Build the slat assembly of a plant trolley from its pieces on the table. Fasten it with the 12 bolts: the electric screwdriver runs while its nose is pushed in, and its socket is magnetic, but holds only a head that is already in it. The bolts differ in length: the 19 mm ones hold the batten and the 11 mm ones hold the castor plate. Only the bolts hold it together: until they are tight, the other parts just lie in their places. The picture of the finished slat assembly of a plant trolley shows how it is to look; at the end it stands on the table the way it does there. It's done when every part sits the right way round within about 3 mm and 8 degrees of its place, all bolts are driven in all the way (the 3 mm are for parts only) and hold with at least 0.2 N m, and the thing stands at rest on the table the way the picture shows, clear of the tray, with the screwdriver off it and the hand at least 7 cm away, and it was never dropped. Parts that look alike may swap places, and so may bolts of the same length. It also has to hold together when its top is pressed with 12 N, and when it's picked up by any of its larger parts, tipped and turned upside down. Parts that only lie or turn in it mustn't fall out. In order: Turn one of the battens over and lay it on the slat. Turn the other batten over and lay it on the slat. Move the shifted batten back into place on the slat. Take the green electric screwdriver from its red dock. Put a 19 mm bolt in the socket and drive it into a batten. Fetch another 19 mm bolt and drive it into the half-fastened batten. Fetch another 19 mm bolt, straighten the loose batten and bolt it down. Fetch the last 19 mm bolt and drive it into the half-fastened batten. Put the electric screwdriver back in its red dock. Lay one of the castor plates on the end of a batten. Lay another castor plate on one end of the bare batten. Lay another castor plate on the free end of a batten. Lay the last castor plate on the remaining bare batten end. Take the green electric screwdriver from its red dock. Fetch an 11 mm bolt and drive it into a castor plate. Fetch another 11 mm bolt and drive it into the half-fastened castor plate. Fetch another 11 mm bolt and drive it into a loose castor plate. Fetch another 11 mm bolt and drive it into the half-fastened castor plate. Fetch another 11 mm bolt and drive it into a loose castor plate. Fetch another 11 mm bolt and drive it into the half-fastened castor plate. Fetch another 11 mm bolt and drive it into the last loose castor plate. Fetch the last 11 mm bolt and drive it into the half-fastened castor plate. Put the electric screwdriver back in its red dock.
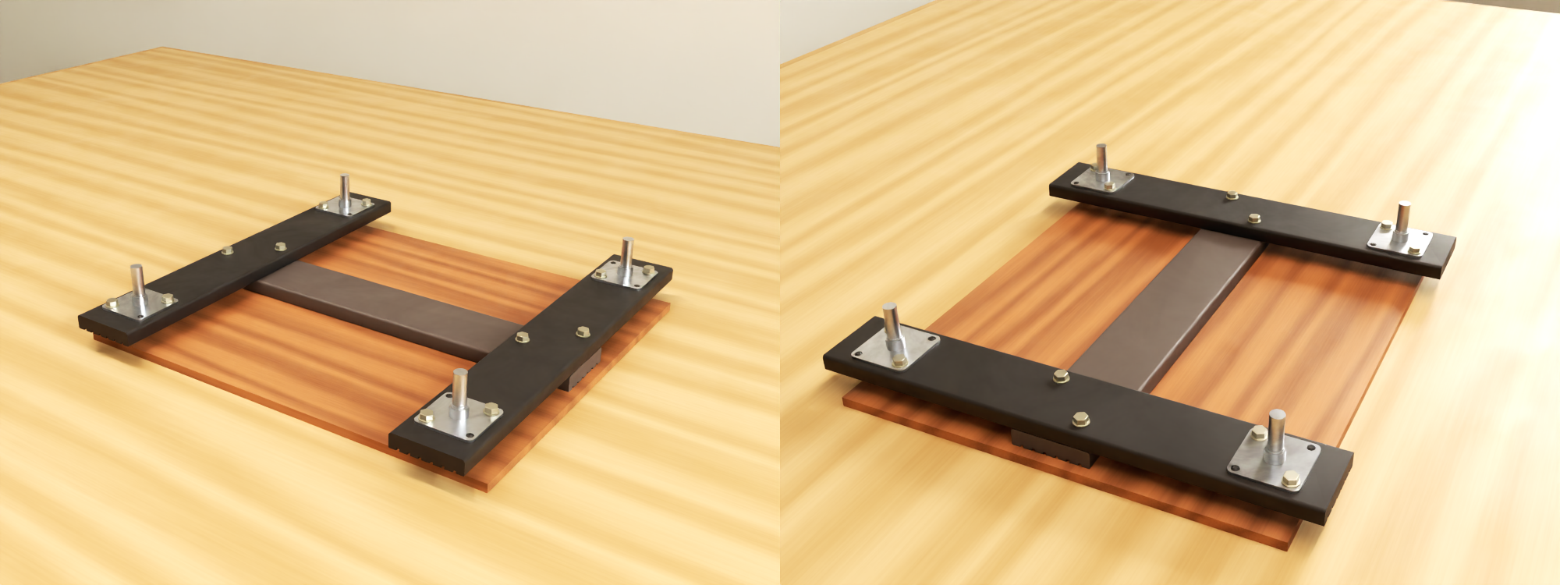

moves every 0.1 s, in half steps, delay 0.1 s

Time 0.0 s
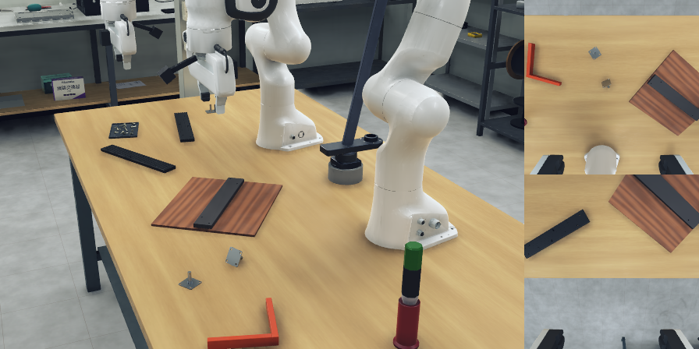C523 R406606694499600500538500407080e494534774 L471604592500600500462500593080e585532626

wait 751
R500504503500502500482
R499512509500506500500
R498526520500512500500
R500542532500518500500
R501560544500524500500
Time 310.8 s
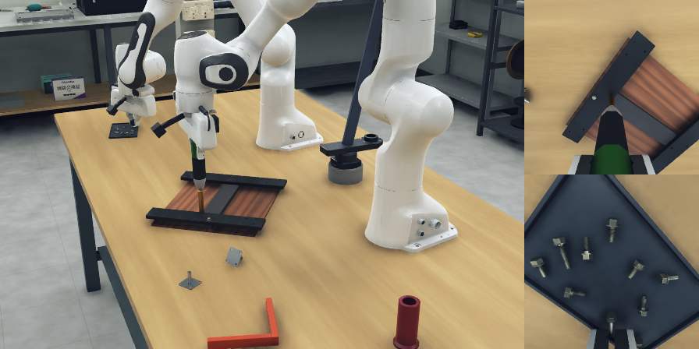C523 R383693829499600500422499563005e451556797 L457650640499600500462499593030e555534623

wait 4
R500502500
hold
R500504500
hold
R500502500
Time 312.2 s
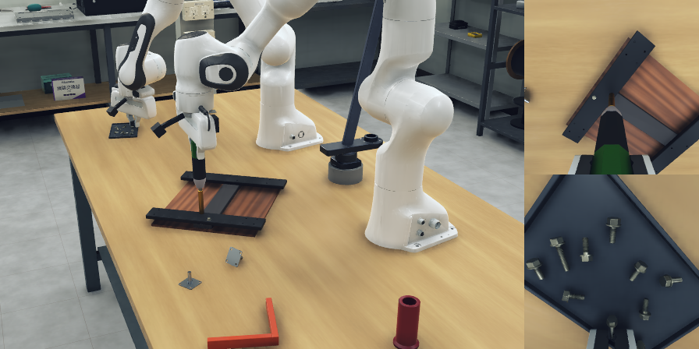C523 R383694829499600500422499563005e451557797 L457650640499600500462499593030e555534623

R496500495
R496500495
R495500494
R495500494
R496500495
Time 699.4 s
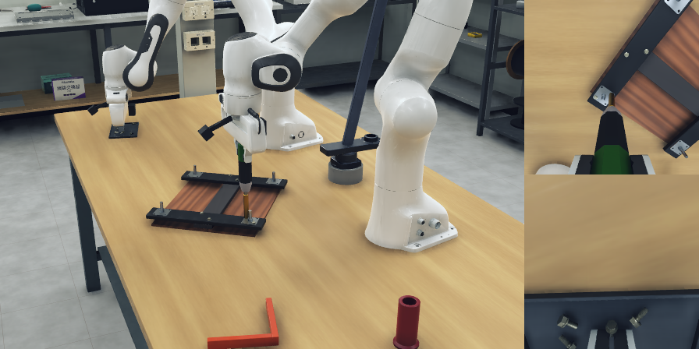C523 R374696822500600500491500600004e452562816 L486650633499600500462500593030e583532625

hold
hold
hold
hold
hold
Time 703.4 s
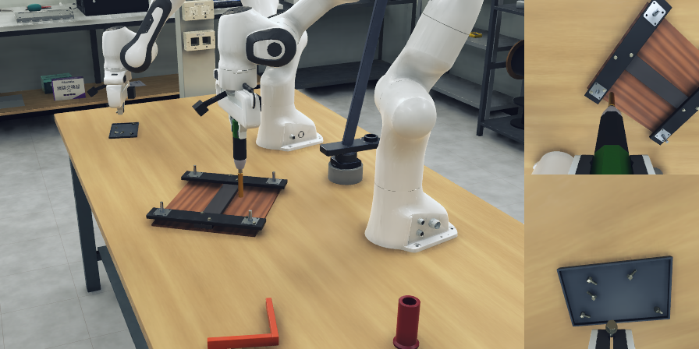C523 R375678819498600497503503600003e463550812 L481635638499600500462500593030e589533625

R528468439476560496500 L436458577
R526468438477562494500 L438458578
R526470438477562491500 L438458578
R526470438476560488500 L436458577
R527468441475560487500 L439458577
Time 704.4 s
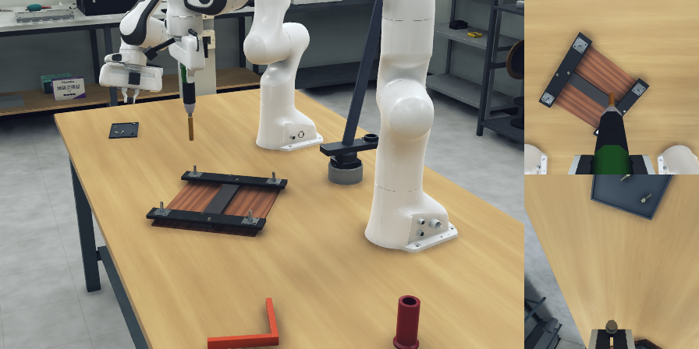C523 R390660787491591460592523531003e481537795 L448612680499600499462500592030e554535630

R528476439472552470500 L439460577
R526476438471550468500 L442470569
R528480439472548463500 L457496551
R527482441473546462500 L474520530
R527484441473544459500 L488526514
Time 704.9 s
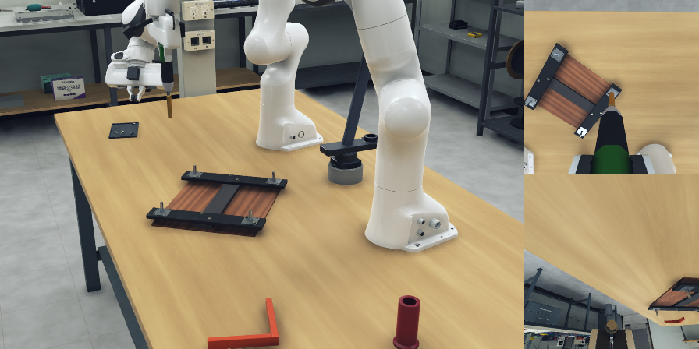C523 R397654770491582443598496478003e489534787 L433605699499600499462500592030e535544635

R527486441474542457500 L498518503
R527488441476540454500 L500506500
R529492442476538451500
R527494443477536450500
R527496443478534448500
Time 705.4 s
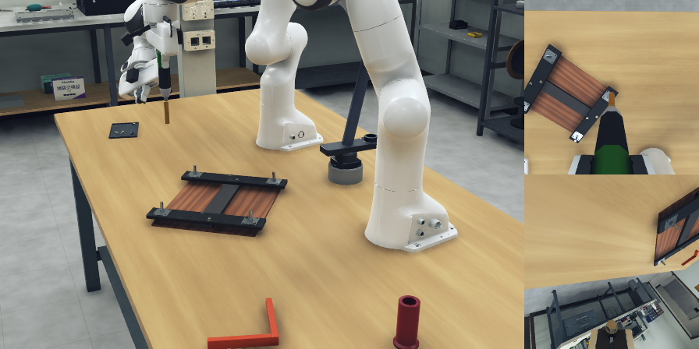C523 R405650754496569428570450449003e492533784 L431609700498600500462500593030e533546636

R527498443479530446500
R526502445480528445500
R525504447482526441500
R526504445485522441500
R528506446486520439500
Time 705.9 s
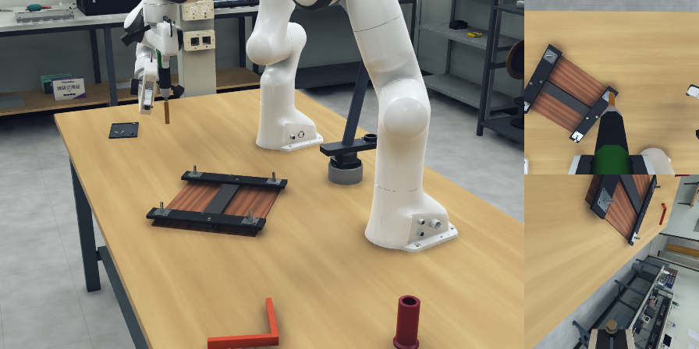C523 R412650739505554416517417447003e489534785 L431609700498600500462500593030e533546636

R528508446486518439500
R527510448488516438500e457514526
R526510450490512437500
R526508450493510437500
R528508446494510435500
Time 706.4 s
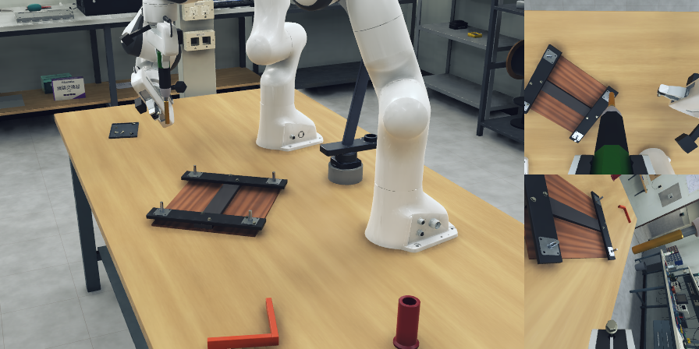C523 R419653725518538409458419458003e479537790 L431609700498600500462500593030e533546636

R528510446494508435500
R527512448496504436500
R527510448499502436500
R524508448500500437500
R523508450502498438500e448540512
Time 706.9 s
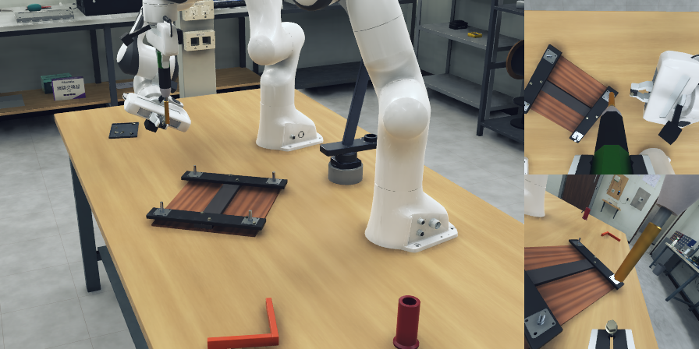C523 R427656710530520407416459464003e465545794 L431609700498600500462500593030e533546636

R520508458502498445500
R516504470500498461500
R510502482501498478500
R505502493501500491500
hold
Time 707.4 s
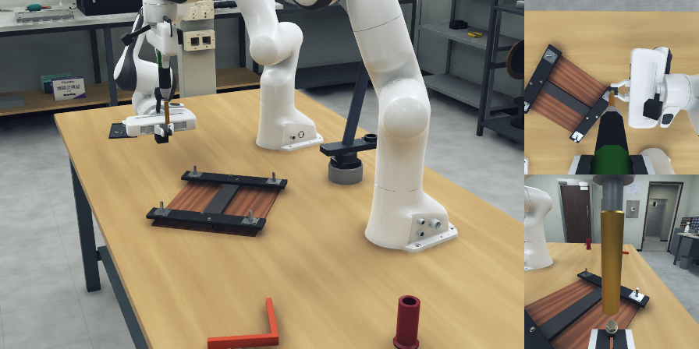C523 R431657700538506408407499462003e455553796 L431609700498600500462500593030e533546636

R500500500
hold
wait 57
L500502497
L501512496
L501516496
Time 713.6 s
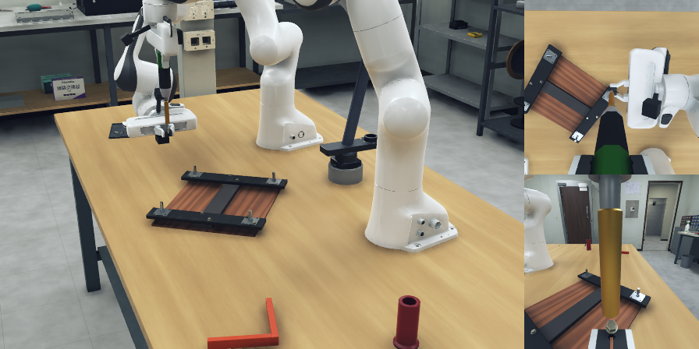C523 R432657700537506407407500463003e455553796 L431609700498600500462500593030e533546636

L501512498
L500506500
L500504500
L500504500
L500504503
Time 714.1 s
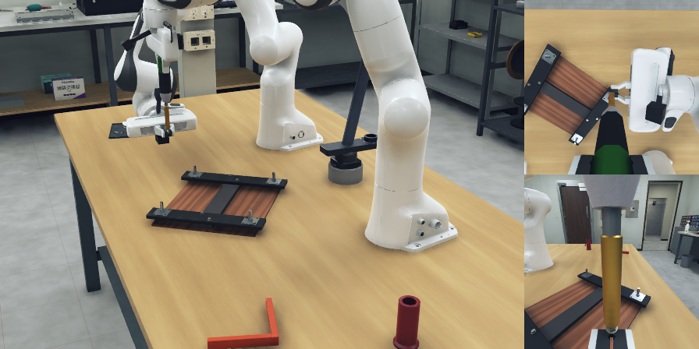C523 R432658700537506407407500463003e454553796 L431612700498600500462499593030e533546636

L499502504
L499502504
L499502502
L499502502
L499502502500500500500
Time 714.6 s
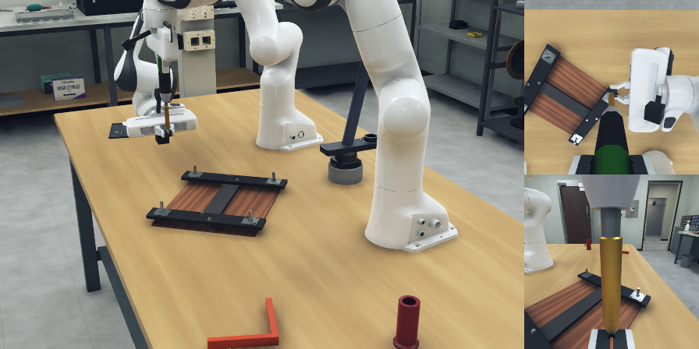C523 R432658700537506407407500463003e454553796 L431612700498600499462500593030e532546636

hold
hold
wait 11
R500498500503500502500 L501502498
R500498500508500503500
R500498500512500504500 L500504497
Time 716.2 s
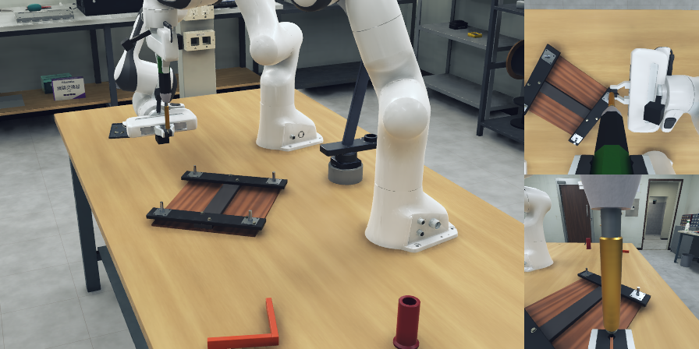C523 R432658700537508407407499463003e455553795 L431612700498600499462500593030e532546636

R499498502514500505500 L500506497
R499496502513500506500 L500508497
R499498502513500506500 L501508498
R499498502 L500510500
L500512500
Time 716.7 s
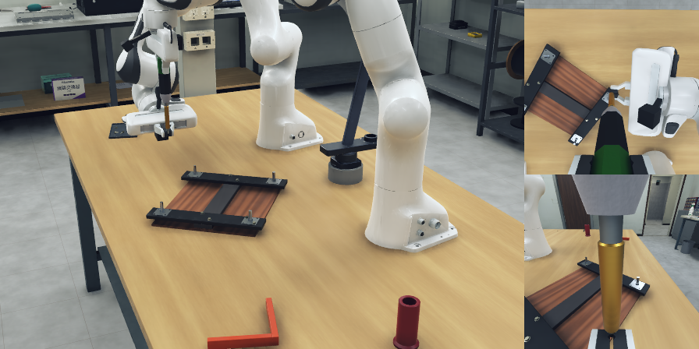C523 R431658700536521409407499463003e461547791 L431613700498600500462500593030e532546636

L500514500
L500512500
L500510500
hold
L500502500
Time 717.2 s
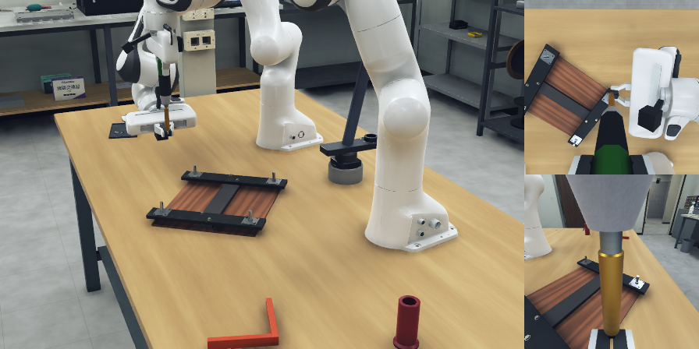C523 R431658701536521409407499463003e461547791 L431614700498600499462500593030e532546636

L500498500
L500498500
hold
hold
hold
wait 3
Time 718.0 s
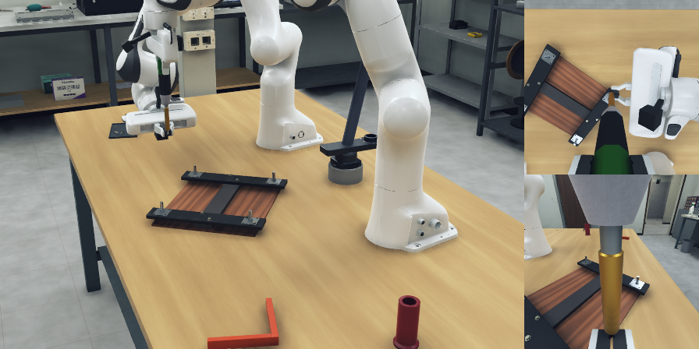C523 R431658701536521409407499463002e461547791 L431614700498600499462500593030e532546636

hold
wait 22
R500500500500500500515
R500500500500500500514
hold
hold
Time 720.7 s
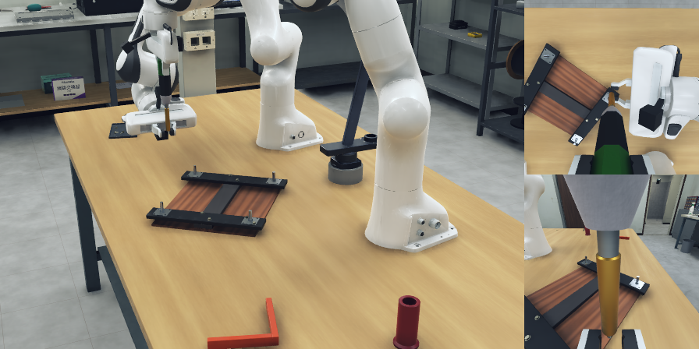C523 R431658700536521409407499463017e461547791 L431614700499600499462500593030e532546636

R499498504 L500494500
R496496512 L500490500
R489496526 L500484500
R479494547500500503500 L501482496
R472494564502500514500 L502490487
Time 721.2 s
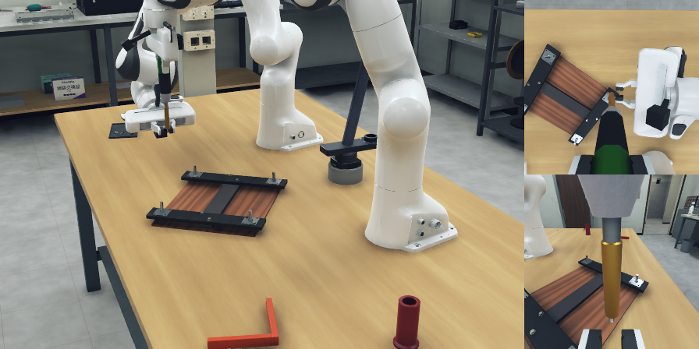C523 R430657705536521409407499463016e462546792 L431612700498600499462500593030e532546636

R467502572505498535500 L502504465
R462510576508498552500 L503516443
R458516573509496560500 L502526423500500500500
R459518572512494562500 L505532413
R459518572515490562500 L505534406
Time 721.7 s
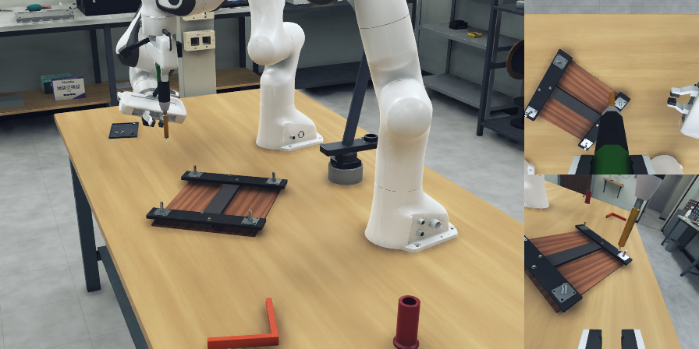C523 R420659724526539412416464460016e471541793 L432616686498600499463500593030e537543632

R458518573518488561500 L507532407
R458518573521484561500 L507534407
R458518573523482558493 L507534407
R457518575525478554500 L507534407
R459520576527474553500 L507534407
